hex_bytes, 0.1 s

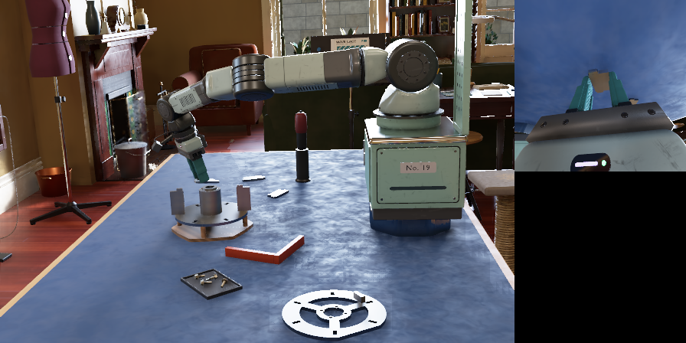R -187 466 1821, 26 96 11, -43 1 90, 32. Camera 528, -1 25 97, 100 5 0

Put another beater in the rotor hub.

89D73A7D981995B7DAFF5
